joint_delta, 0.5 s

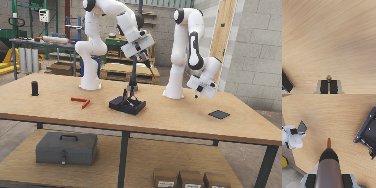R joints 24 -5 18 127 41 41 16, 460 62 367, 1 56 -83, -1 -83 -56, 37. L joints -69 -4 50 158 35 37 -79, 401 460 121, -1 -32 -95, 48 83 -28, 2. Camera 1781 46 527, -95 2 -30, -1 99 10

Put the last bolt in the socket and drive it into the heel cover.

R532545518508643414400490 L514446560486616591819498
